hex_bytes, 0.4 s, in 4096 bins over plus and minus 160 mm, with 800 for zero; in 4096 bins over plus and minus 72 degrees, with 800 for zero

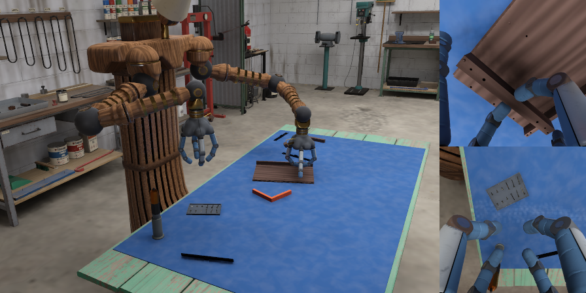R -105 598 1554, 0 100 0, 25 0 -97, 56, tips 0 -38 178, 38 0 179, 0 38 179, -37 0 179. L 397 815 1961, -1 100 0, -98 -1 19, 15, tips 0 17 163, 127 0 171, 0 -18 163, -127 0 171. Base. Camera 866, -1 33 94, 100 3 0

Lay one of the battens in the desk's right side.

800800800800800800B618008008008008008008008008008008008007DF7A98888067F2800FF7800800800800800800800800800800800800800800800
